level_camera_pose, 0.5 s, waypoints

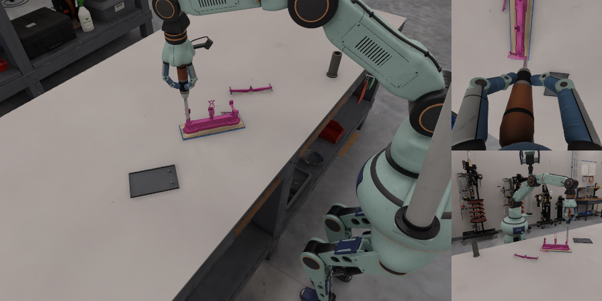R -133 606 852, 2 100 3, -17 3 -98, 22, tips 0 -26 145, 14 6 143, -14 7 143. Base. Camera 836, 0 73 69, 100 1 0
R467652463502600503483503402022t500500500i500500500m500500500 B500500500

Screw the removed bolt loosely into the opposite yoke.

R468651463500600503538503408007t500530483i478480481m521483483
